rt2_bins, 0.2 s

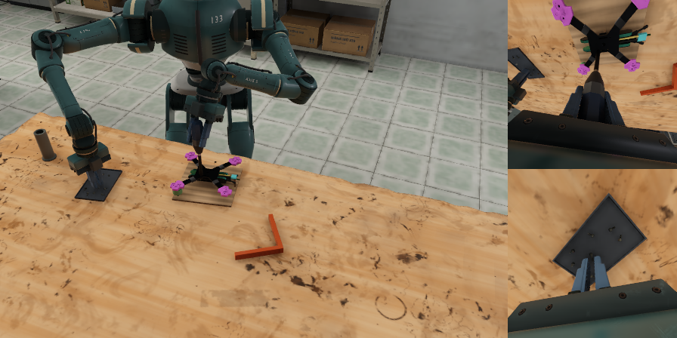R 502 -321 28, 0 0 -100, -71 70 0, 10. L 506 5 184, 39 -28 -88, 57 82 -1, 34. Base. Camera 1518 139 905, -77 3 -63, 3 100 0

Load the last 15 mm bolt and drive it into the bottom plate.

0 128 128 128 128 128 128 232 128 128 128 128 128 128 255 128 128 128
